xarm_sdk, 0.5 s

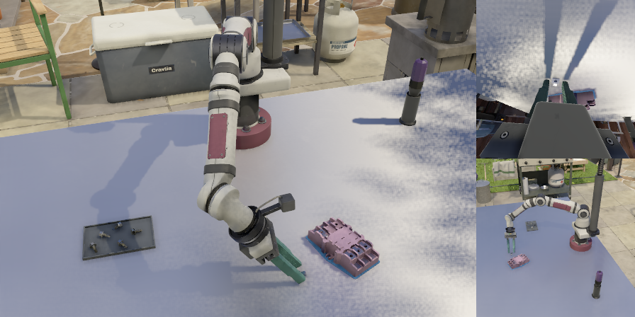R 522 -34 19, 10 59 -80, -98 17 0, 26. Camera 1089 -298 744, -78 21 -59, 27 96 -1
arm.set_servo_cartesian([521.9, -33.8, 18.6, -180.0, 36.5, -100.0])
arm.set_gripper_position(274)

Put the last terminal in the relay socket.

arm.set_servo_cartesian([522.1, -33.7, 12.5, -180.1, 36.2, -100.1])
arm.set_gripper_position(241)
